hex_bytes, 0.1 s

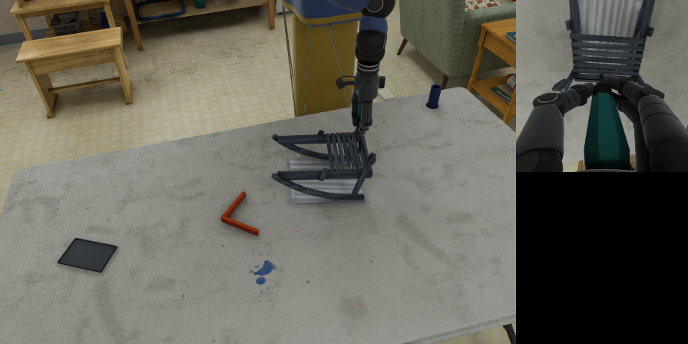R 256 797 1093, -1 100 0, 3 0 100, 18, tips 0 -23 176, 15 15 177, -15 19 177. Base. Camera 1038, -5 66 75, 100 7 0

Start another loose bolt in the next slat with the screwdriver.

8197ED7C3800800800FB9800800800800800800800800800800800800
